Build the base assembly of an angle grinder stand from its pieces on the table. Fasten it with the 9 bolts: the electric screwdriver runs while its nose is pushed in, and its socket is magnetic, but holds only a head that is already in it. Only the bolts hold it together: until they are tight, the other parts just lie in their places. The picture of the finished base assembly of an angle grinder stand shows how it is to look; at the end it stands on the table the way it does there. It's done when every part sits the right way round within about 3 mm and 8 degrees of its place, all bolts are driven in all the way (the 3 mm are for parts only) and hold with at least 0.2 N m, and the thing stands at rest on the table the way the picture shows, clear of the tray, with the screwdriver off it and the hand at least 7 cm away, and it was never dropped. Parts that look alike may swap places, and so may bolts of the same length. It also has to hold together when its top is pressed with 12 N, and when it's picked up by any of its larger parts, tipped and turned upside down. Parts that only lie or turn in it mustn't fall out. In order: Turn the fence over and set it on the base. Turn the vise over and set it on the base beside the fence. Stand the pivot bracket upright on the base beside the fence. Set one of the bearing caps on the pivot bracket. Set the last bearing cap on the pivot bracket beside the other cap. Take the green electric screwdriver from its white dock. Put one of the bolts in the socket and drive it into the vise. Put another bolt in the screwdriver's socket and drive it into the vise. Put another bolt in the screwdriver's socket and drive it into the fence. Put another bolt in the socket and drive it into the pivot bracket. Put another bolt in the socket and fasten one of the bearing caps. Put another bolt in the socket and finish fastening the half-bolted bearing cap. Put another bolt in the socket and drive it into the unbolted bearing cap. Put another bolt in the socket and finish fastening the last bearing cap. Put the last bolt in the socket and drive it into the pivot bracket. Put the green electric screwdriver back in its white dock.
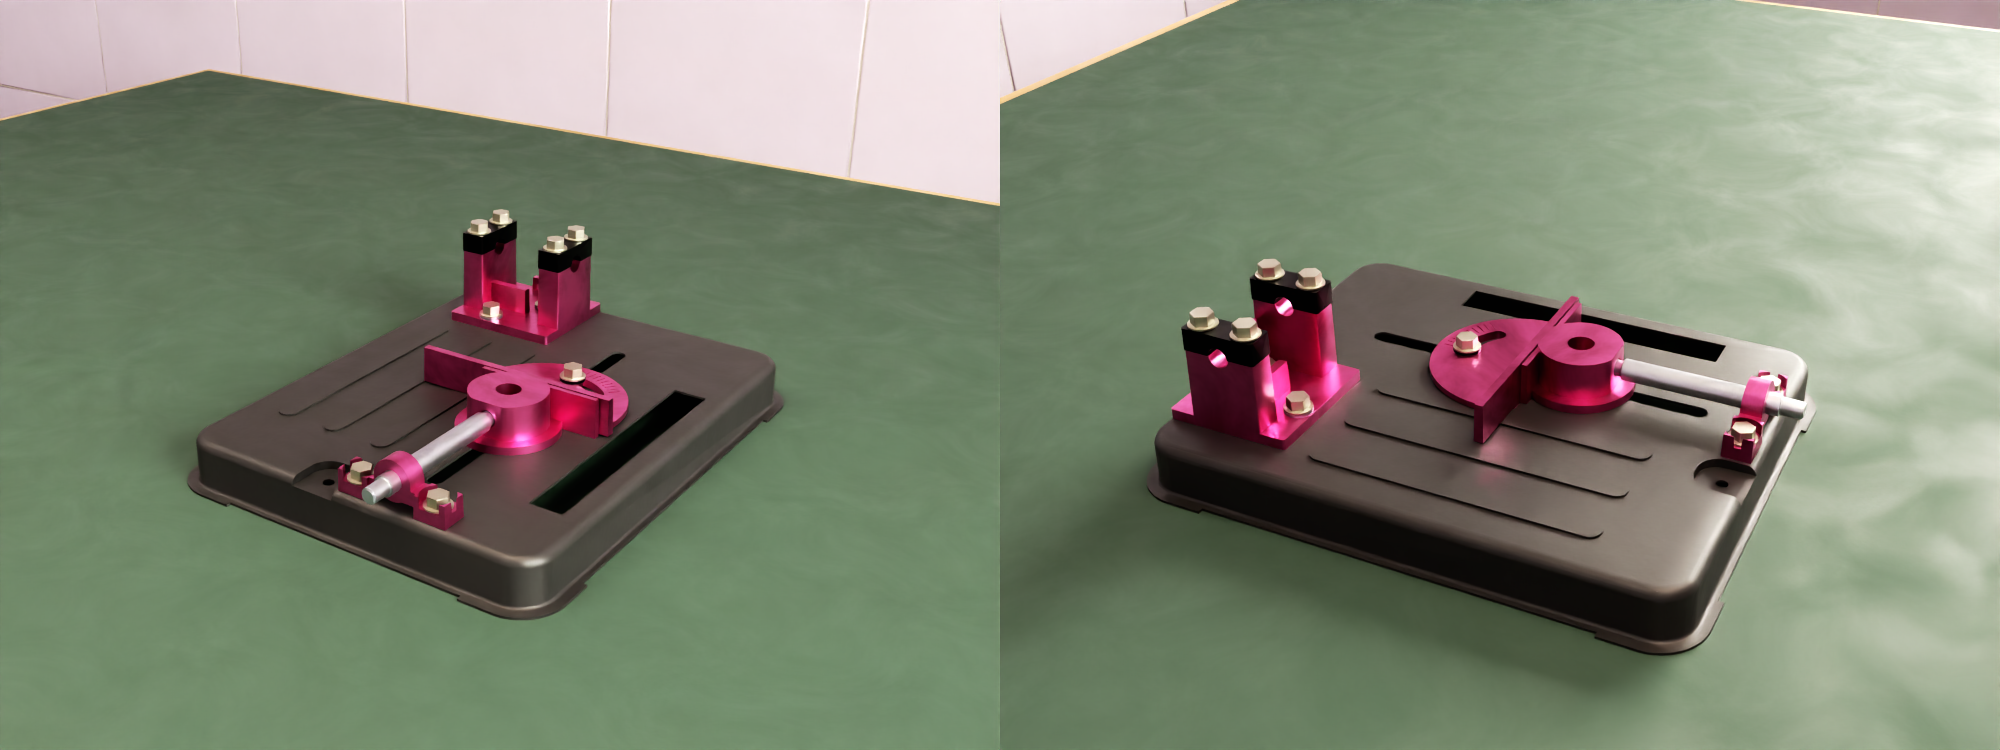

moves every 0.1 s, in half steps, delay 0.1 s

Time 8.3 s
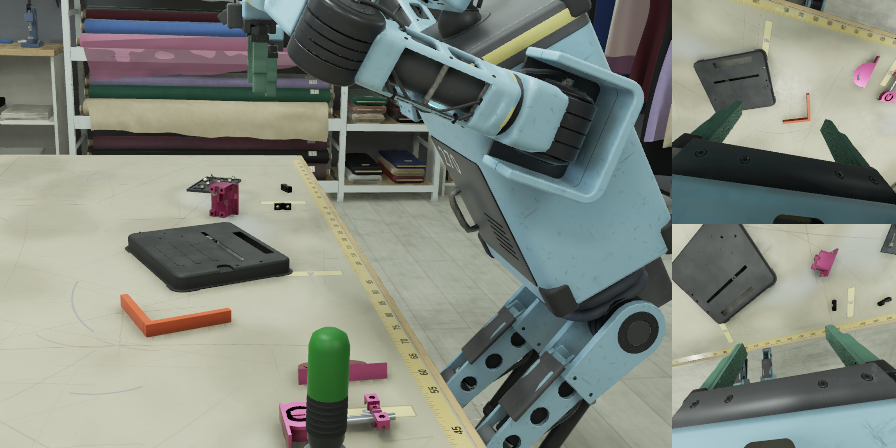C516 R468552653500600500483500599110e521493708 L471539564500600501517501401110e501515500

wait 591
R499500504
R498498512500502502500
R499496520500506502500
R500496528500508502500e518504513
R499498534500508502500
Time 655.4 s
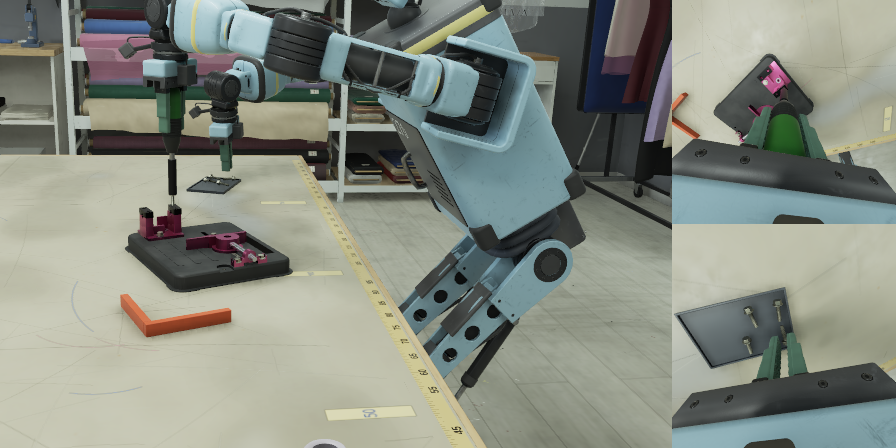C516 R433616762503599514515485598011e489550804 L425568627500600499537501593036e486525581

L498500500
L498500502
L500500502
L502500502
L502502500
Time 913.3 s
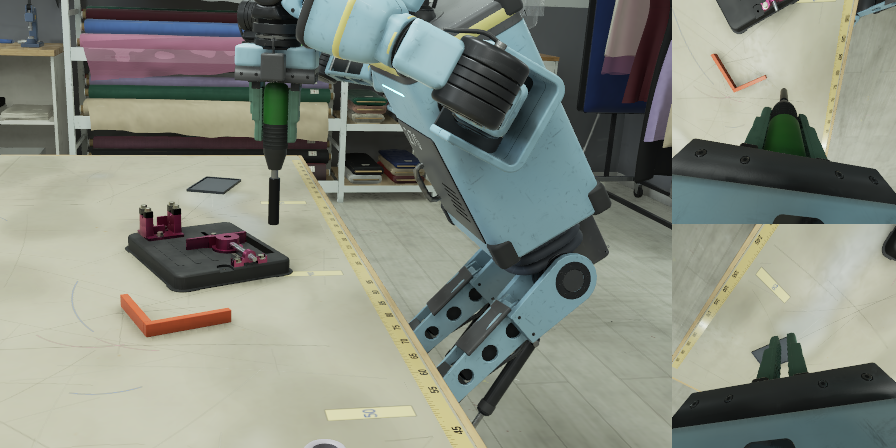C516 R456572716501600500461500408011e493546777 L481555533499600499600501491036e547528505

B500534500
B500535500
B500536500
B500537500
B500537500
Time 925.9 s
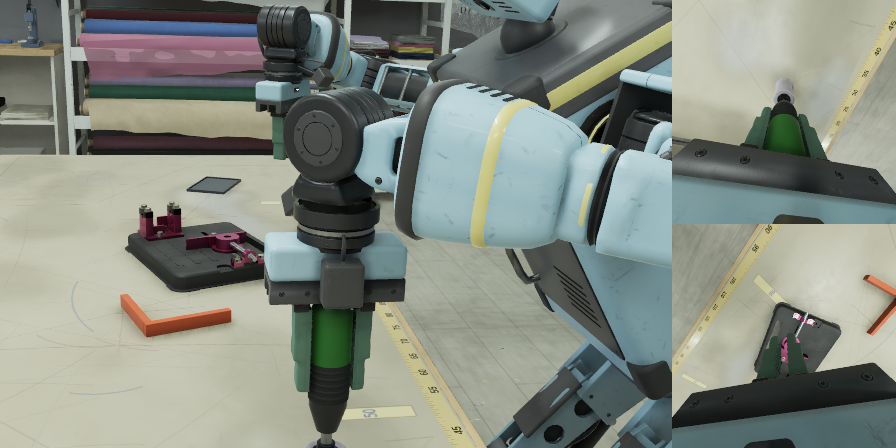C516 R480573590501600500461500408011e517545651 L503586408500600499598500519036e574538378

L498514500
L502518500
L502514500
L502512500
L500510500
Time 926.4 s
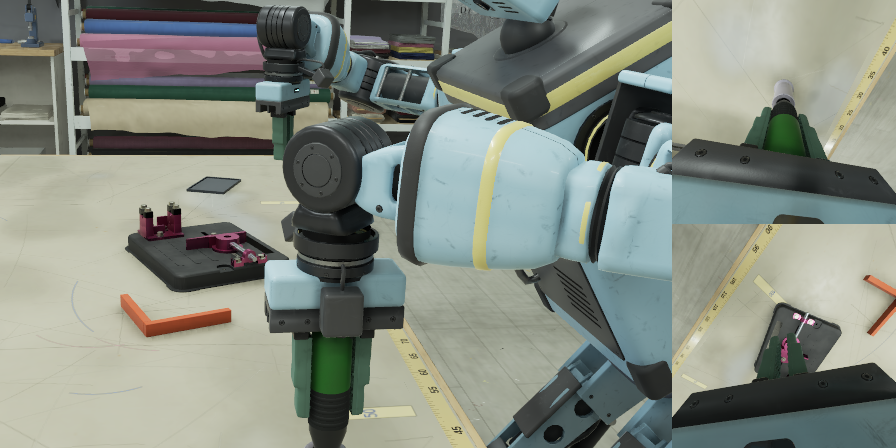C516 R480572590501600500461500408011e517546651 L503591407499600499598501519036e574539378

L500508500
hold
L502502500
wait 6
L502502500500500498522
hold
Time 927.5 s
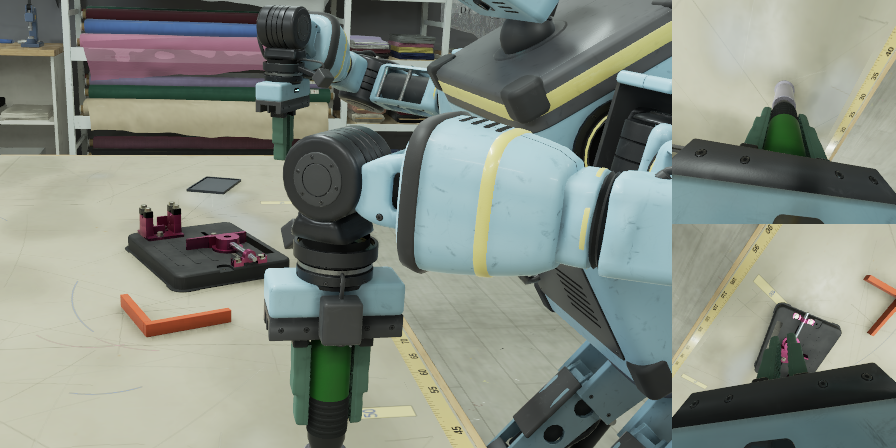C516 R480572590501600500461500408011e517546651 L503592408499600499598501519036e575539378

hold
hold
L500498500
L500484500
L498464500
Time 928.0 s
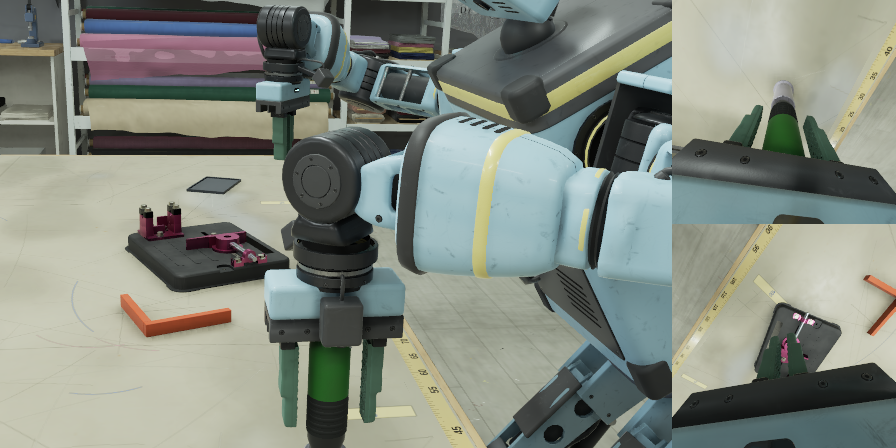C516 R480572590501600500461500408011e517546651 L503592408500600499598500519058e574539378

L498436498
L500414498
L502404500e491470505
L502410500
L502434500
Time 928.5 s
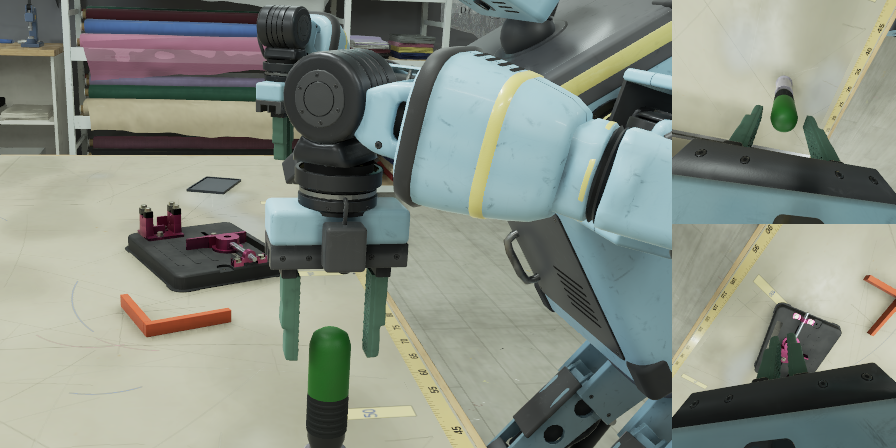C516 R480572590501600500461500408011e517545651 L503574407499600499598501519058e573535378

L500460500
L500480498
hold
hold
hold
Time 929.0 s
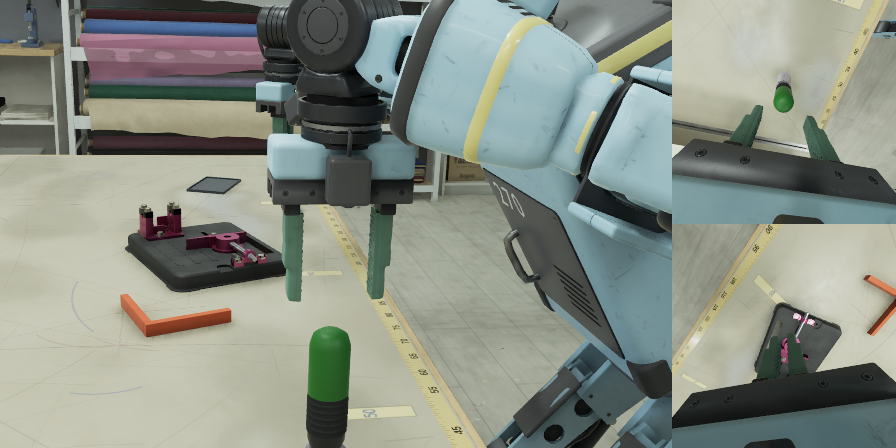C516 R480572590501600500461500408011e517545651 L503563407500600499598501519058e572531379

hold
hold
hold
hold
hold
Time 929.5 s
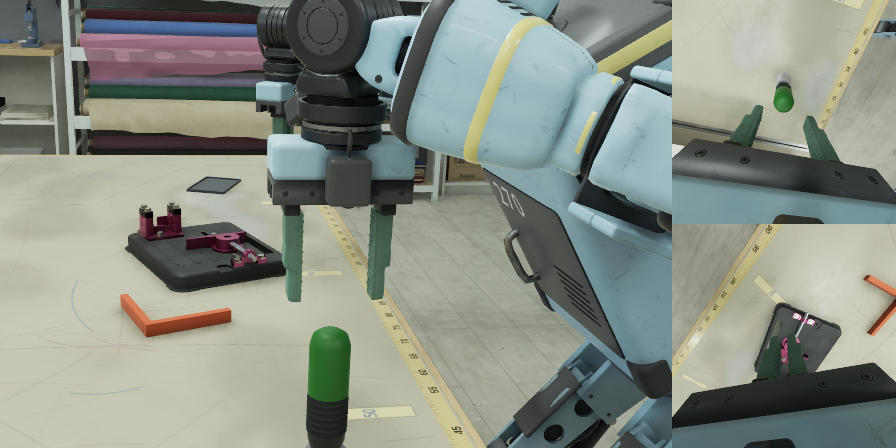C516 R480572590501600500461500408011e517545651 L503563407500600499598500519058e572531379

hold
hold
hold
hold
hold
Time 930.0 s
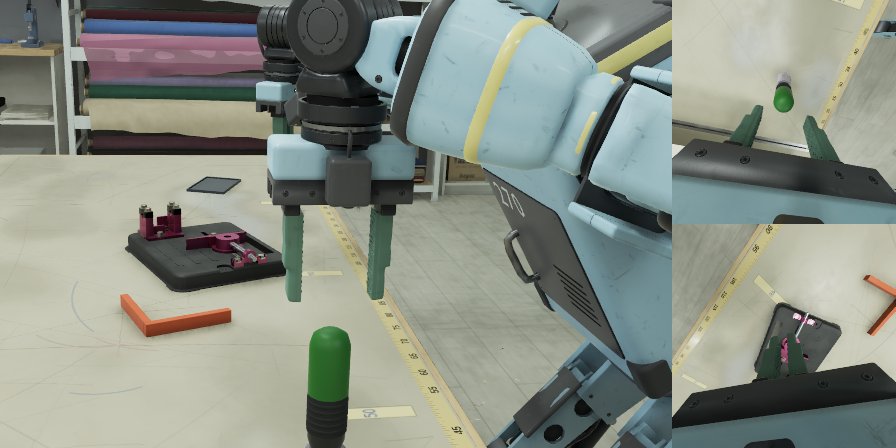C516 R480572590501600500461500408011e517545651 L503564407500600499598500519058e572532379

done
